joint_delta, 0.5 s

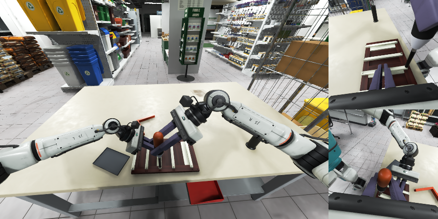R joints 59 38 -56 111 -79 70 -38, 388 14 190, -13 75 -65, 99 17 0, 36. L joints 66 37 -86 89 -69 46 -59, 472 -6 38, -3 -74 -67, -100 3 0, 8. Torso joints 317. Base. Head -4 38. Camera 156 -6 538, 79 -6 -61, -7 -100 0

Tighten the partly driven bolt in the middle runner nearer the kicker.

R502500500500500502501490 L500499499499499500500501 B500500500
